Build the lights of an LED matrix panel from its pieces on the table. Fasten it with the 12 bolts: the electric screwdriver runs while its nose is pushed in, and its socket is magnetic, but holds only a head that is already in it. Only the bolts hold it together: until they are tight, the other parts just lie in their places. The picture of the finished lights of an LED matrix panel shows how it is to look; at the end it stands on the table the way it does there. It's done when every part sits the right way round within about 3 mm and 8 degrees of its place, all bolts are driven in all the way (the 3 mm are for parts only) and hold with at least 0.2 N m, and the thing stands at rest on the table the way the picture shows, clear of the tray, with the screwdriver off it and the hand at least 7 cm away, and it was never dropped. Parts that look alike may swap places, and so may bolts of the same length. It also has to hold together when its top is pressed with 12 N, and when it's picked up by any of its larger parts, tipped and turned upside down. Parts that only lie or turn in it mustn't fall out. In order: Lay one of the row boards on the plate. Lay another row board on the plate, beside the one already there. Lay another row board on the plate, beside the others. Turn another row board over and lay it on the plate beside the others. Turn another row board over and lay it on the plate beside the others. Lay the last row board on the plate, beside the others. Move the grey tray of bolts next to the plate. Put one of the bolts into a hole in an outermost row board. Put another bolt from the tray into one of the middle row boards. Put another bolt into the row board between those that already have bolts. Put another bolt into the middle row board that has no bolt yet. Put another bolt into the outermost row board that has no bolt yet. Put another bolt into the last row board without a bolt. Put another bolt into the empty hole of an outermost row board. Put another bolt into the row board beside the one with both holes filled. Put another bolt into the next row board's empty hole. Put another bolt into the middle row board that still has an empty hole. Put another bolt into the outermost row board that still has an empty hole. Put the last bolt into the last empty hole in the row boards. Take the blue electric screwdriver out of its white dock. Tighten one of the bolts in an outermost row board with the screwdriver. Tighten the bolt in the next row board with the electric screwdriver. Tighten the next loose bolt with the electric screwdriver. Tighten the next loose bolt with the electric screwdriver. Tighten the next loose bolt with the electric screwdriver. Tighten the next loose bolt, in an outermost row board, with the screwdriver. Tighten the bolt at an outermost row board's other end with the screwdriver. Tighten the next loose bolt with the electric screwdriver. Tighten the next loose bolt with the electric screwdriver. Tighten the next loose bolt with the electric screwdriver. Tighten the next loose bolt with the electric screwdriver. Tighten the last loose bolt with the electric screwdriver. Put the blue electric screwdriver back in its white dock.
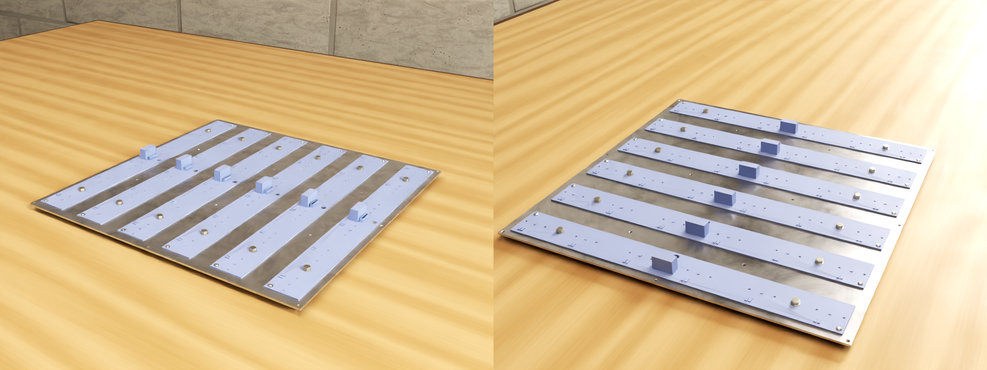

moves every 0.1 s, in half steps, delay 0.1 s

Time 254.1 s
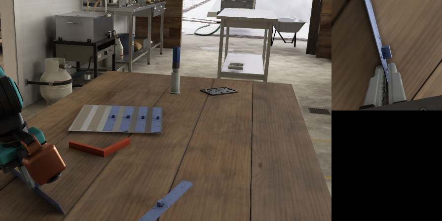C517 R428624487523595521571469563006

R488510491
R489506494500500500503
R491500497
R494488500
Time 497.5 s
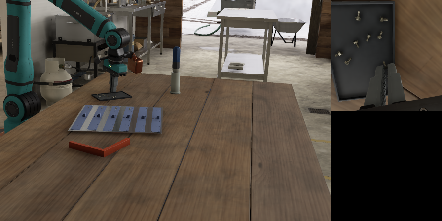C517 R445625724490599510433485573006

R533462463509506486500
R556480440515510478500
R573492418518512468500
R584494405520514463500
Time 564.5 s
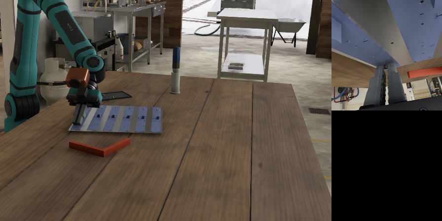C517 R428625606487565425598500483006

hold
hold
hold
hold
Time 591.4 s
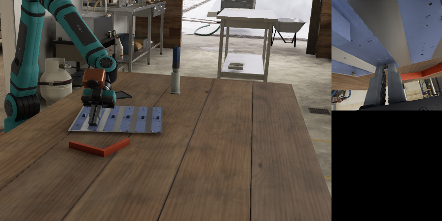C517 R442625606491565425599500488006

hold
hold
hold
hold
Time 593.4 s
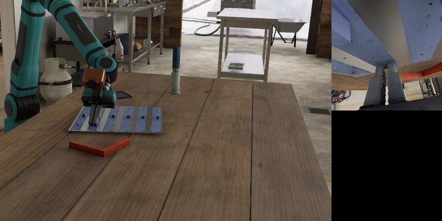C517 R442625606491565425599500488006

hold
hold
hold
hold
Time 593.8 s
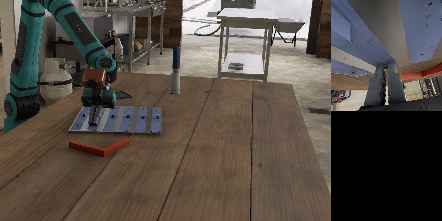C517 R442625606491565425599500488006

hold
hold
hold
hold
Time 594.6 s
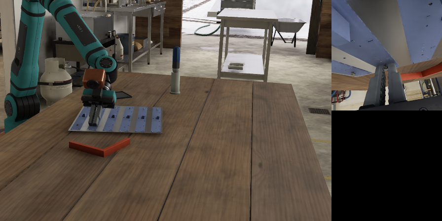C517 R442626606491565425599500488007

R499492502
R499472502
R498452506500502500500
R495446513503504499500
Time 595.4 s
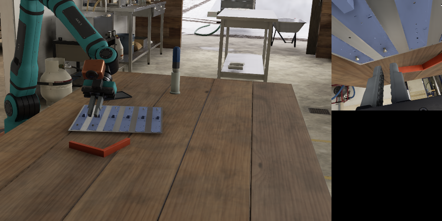C517 R441618610488567427599500483012

R487502610526536493500
R486506618527540491500
R484506622528540489500
R488504624526542488500
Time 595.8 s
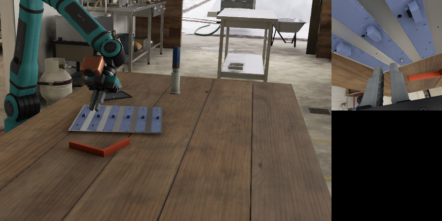C517 R440618626478576440594500465012

R490500624526540488500
R492500625525540486500
R491502622525540484500
R490506620524542481500
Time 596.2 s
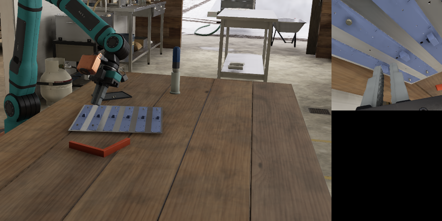C517 R438618646472585456584500445012

R490506620524542481500
R491506622522542481500
R493504623520540480500
R496502620519540477500
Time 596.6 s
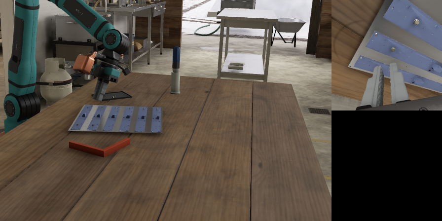C517 R437620662473592472571499430012

R499500617519540477500
R497500616517540477500
R497498618515540476500
R494498619514540473500
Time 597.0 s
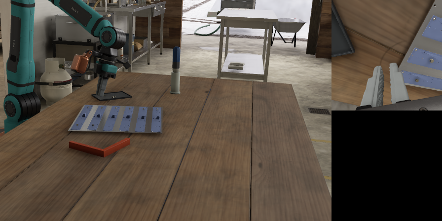C517 R437620684481597488551500414012

R495496618512540473500
R496502609512536474500
R497508595508532479503
R497520571506524485500
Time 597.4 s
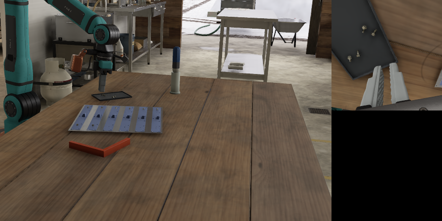C517 R436620702493600497531499405012

R498526546503516491496
R497526525
R498520512
R498510506501500498500
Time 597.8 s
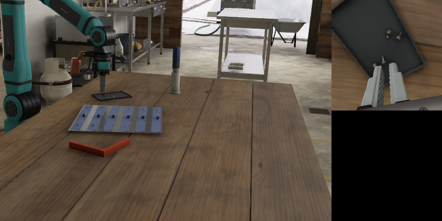C517 R436624712499600500521500402010

hold
hold
hold
hold
hold
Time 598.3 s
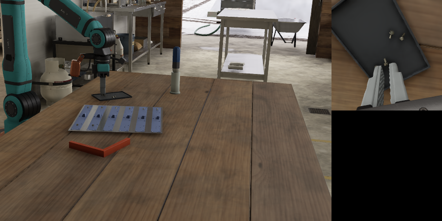C517 R436626712500600500521500402010

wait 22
R499498502
R501500503
R503502503
R507502503
R513502505
R518500504
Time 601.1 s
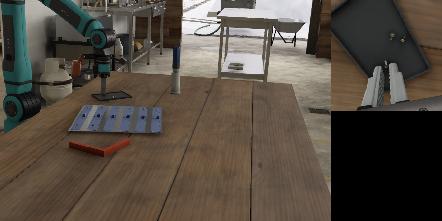C517 R436626713500600500521500402010

R518500504
R513502505
R509504503
R505506504
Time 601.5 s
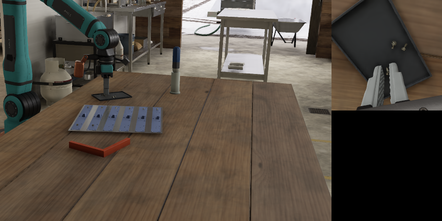C517 R439627713500600500521500402010

R501508503
R499510502
R497508501
hold
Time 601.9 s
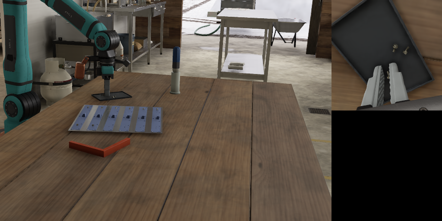C517 R440628713500600500521500402010

R494502500
R492500499
R485500499
R482500497
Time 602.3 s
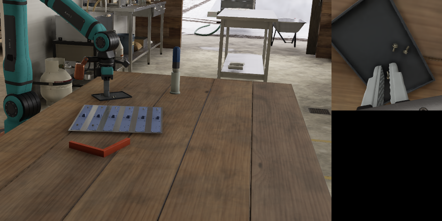C517 R439629713500600500521500402010

R480500497
R480500497
R484500498
R488502498
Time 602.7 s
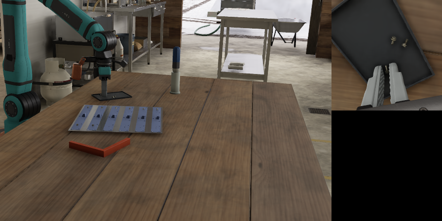C517 R437629713500600500521500402010

hold
R496504500
R496504500500500500490
hold
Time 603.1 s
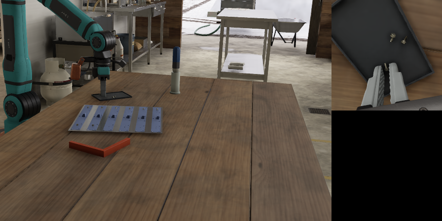C517 R436629713501600500521500402009

hold
hold
hold
hold
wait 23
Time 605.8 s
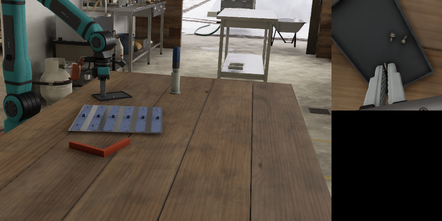C517 R436629712501600500521500402006

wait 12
R497502501
R497492501
R496476500
R496450500
R497434497
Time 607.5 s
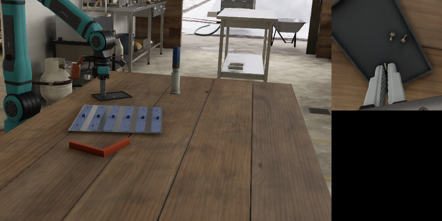C517 R436627712500600500521500402006

R500440483500496504500
R505458463498490510500
R512480432496480518500
R516490406494474523500
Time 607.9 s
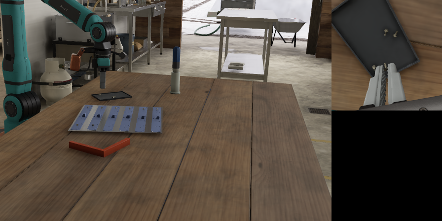C517 R436619709498600500524501403006

R517496387490468526500
R516496378488466527500
R515498373485464529500
R516498371483466528500
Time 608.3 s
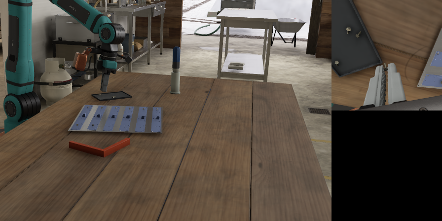C517 R439618691484599494541501409006

R517500368483464528500
R519498364481464527500
R521496363479464527500
R526494362478464526500
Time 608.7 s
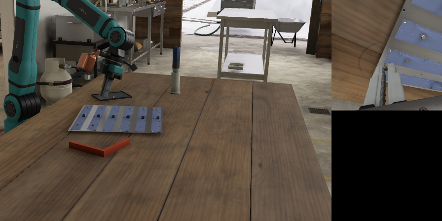C517 R442618670472594481558501418006

R526492362476464523500
R526492362475464523500
R523492363473464520500
R525492364473464520500
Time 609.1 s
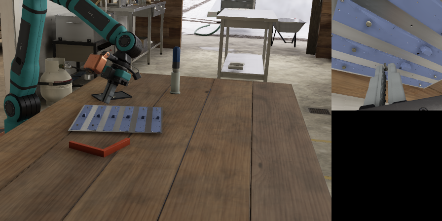C517 R446618650465588467571501430006

R525494364471464519500
R528494363472464517500
R529494366471464515500
R530496374472464513500
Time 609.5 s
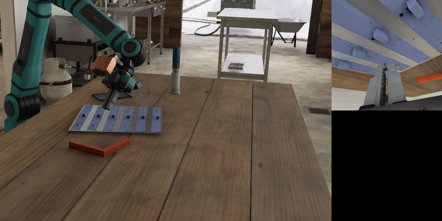C517 R451617625465576446585501447006

R524504396475470510500
R518518423480476508500
R510528457
R503534480493492502500
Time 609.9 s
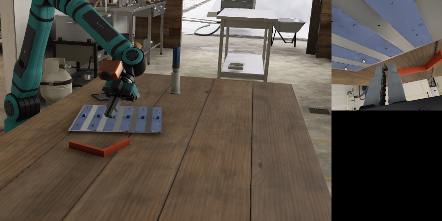C517 R455619608470567432592501461006

R498526493
R496516499
hold
hold
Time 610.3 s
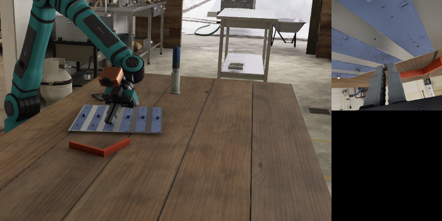C517 R455624607472565430593500463006

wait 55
R497498501
R497500501
R496502500
R495502502503500499500
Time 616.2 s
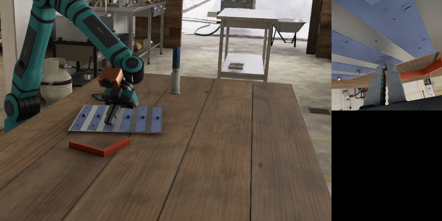C517 R455624607472565430593500463006

R495502502
R496502505
hold
R499500504
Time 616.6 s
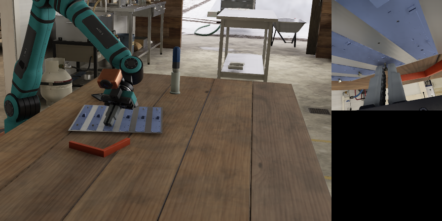C517 R454625607472566431593500463006

R499500502
R499500502500500500500
R500502500
hold
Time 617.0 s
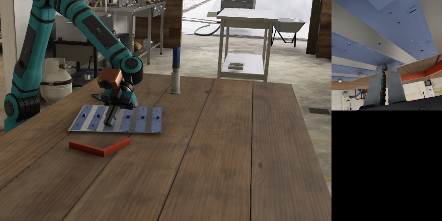C517 R454625607472566430593500463006

R498502499
hold
hold
hold
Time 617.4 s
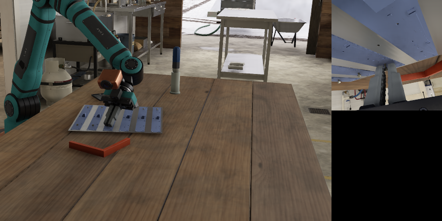C517 R454626607472566430593500463006

hold
R499500504
hold
hold
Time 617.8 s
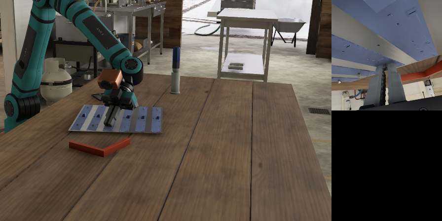C517 R454626607472566430593500463006

hold
hold
hold
hold
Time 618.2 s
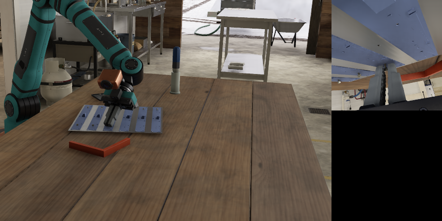C517 R454626607472566430593500463006

hold
hold
hold
hold
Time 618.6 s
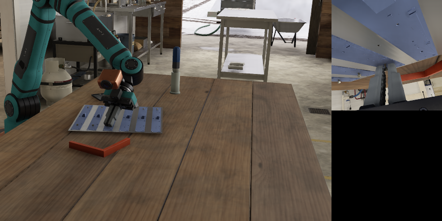C517 R454626607472566430593500463006

hold
hold
R497498503
hold
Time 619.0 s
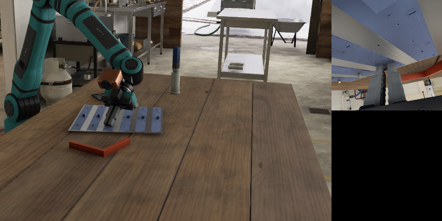C517 R454626607472566430593500463006

R497496503
R497496501
hold
hold
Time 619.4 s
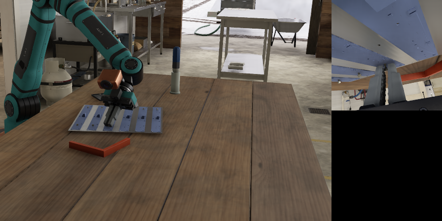C517 R454626607472566430593500463006

hold
R497498501
hold
hold
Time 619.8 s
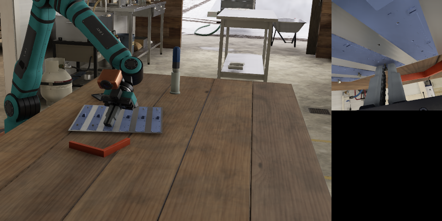C517 R454626607472566430593500463006

R497500501
hold
hold
R499502502
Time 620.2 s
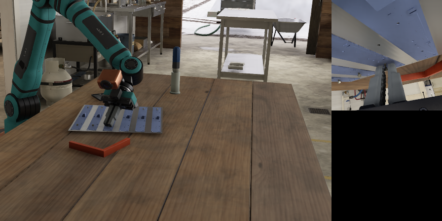C517 R454626607472566430593500463006

hold
hold
hold
hold
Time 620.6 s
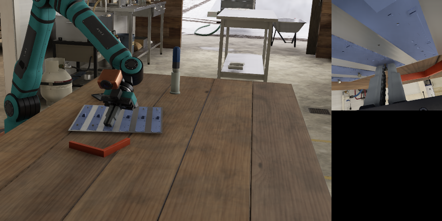C517 R454626607472566430593500463006

hold
hold
hold
hold
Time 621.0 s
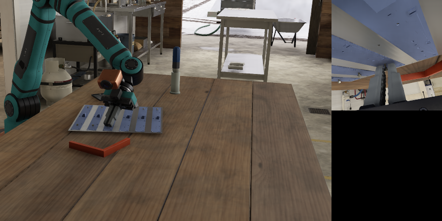C517 R454626607472566430593500463006

hold
hold
hold
hold
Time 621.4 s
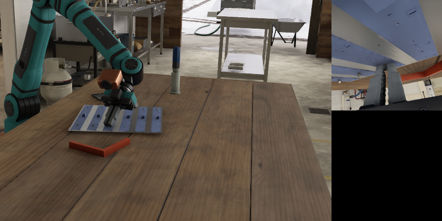C517 R454626607472566430593500463006

hold
hold
hold
hold
